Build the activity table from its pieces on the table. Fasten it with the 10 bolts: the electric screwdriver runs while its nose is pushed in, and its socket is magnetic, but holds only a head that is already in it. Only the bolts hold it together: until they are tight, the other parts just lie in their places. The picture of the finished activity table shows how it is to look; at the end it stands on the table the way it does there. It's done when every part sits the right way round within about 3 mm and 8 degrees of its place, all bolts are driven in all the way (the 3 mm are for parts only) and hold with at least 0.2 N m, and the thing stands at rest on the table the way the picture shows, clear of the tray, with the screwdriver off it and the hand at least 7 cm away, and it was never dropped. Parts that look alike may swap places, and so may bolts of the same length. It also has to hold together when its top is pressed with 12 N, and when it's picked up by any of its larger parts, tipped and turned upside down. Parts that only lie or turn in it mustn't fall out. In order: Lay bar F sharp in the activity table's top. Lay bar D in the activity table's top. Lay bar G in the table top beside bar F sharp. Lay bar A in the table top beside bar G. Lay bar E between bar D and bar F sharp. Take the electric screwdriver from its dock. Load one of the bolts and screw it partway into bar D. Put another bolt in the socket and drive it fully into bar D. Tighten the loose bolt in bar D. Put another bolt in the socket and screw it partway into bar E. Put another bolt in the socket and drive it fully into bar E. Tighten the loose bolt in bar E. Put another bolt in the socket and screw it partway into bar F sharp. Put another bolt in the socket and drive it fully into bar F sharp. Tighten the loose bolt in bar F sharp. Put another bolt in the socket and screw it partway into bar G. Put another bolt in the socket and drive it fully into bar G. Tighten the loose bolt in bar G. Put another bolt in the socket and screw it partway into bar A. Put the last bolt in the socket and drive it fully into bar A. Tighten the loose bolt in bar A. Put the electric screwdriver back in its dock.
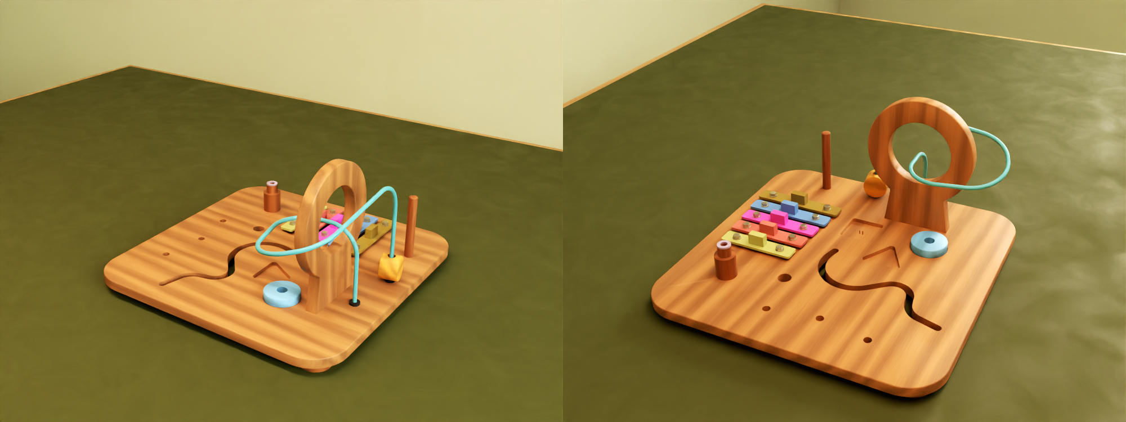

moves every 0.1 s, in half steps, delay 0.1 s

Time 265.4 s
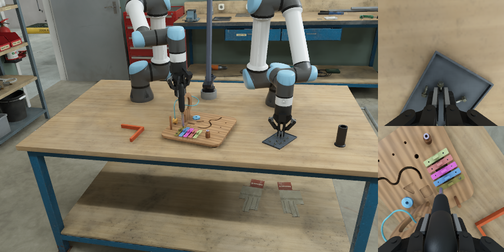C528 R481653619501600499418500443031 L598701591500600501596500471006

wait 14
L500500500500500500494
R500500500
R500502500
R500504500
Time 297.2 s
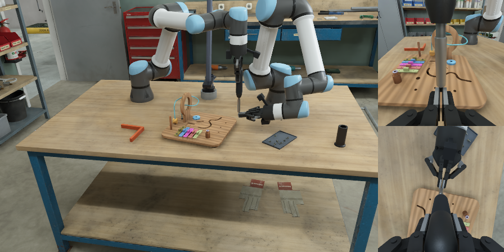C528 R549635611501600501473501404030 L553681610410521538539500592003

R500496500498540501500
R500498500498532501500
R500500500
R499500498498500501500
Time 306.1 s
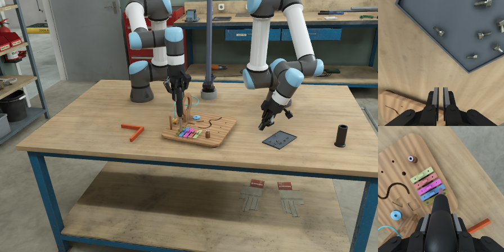C528 R479651600500600498418499443030 L575690591464592517483511402006

L513506489471560489500
L512506487474562486500
L512506487476560485500
L511506490480562486500
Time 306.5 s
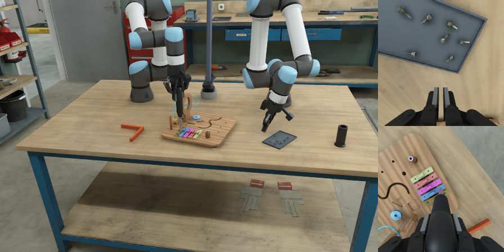C528 R479651600500600498418499443030 L578691589476596511446496416006

L513504489482562485500
L512506487483562483500
L510508488486560484500
L509512490491552486500
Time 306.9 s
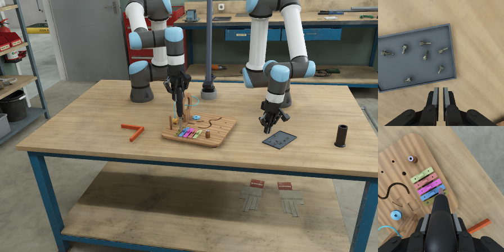C528 R479651600500600498418499443030 L580692587490599505413494451006

L508516493493540488500
L503516497495524491500
L501514497497510497500
L501510497
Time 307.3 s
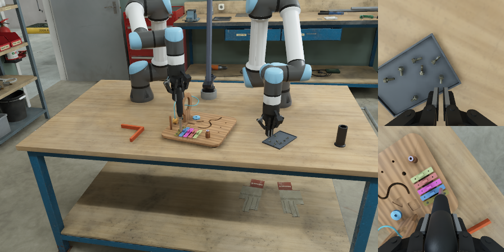C528 R479651600500600498418499443030 L582696585500600501402500481006

hold
hold
hold
L500500500500502500500
hold
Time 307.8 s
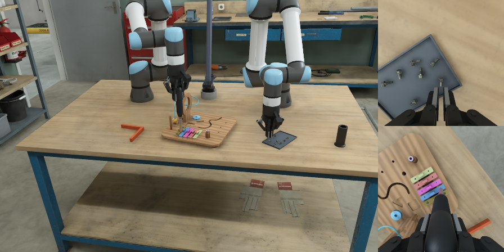C528 R479651600500600498418499443030 L582697585500600501402500481006

hold
hold
hold
hold
hold
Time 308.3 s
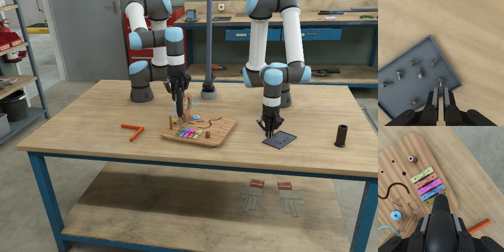C528 R479651600500600498418499443030 L582697585500600501402500482006

hold
hold
hold
hold
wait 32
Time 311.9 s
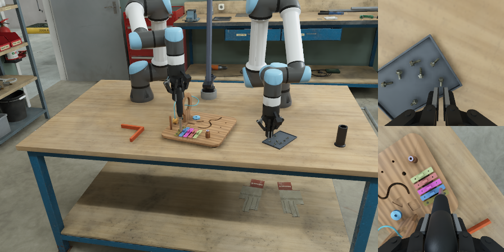C528 R479651600500600498418499443030 L582697585500600501402500482006

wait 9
R500500500 L500502500
R503504501 L498508501
R503506501 L498512501
R501504502 L500512500
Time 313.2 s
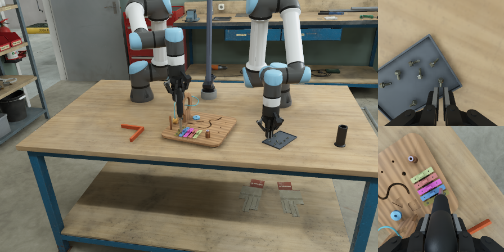C528 R479651601500600498418499443030 L582698585500600501402500482006

R500504500 L500510500
L500508500
R500502500 L499504498
R500502500 L501502496
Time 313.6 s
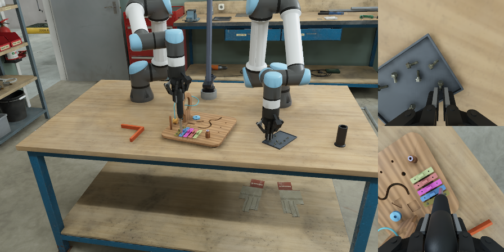C528 R479652601500600498418499443030 L582700585500600501402500482006

L502500493
L503500490
L501498491
L502498493
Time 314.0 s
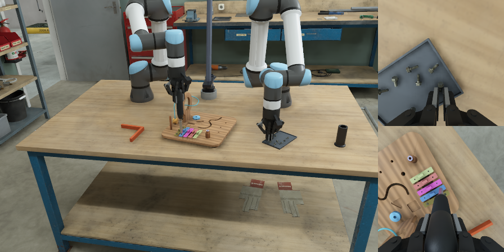C528 R479653601500600498418499443030 L582700583500600501402500482006

hold
L500498500
L499494503
L499490503
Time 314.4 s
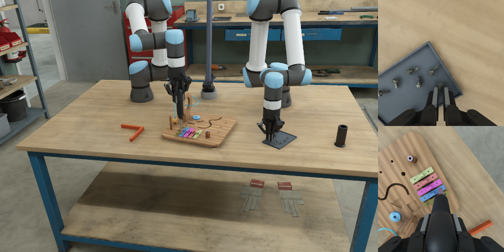C528 R479653601500600498418499443030 L582699583500600501402500482006

L499488503
L500488500
L500492500
L500496500
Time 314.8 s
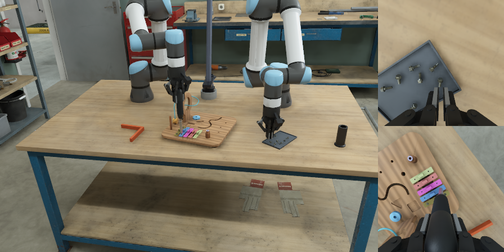C528 R479653601500600498418499443030 L582697583500600501402500482006

hold
hold
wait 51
L500502500499498498500
R500502500 L501508502499496498500
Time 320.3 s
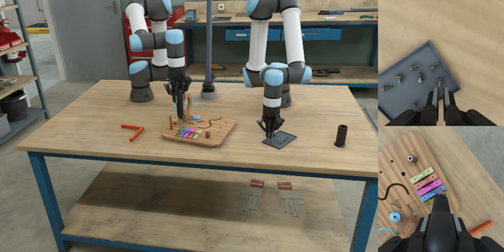C528 R479653601500600498418499443030 L582697583500600501402500482006

R502504499 L501512504500496500500
R502504499 L503512501500496500500
L501510497
R500500500 L499508498500498500500
